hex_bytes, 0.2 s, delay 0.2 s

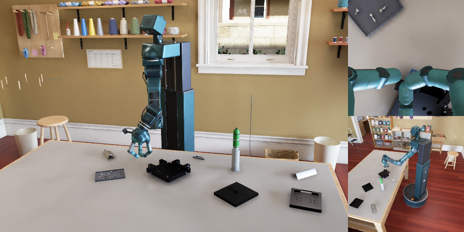R -189 695 1514, -10 99 8, 80 3 60, 5, tips 0 -16 140, 7 4 133, -7 4 135. Base. Camera 1548, -1 30 95, 100 3 0

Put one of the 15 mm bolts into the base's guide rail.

8D260C8E17427F5AACFFF8007EE82980880780F7F3802814800800800
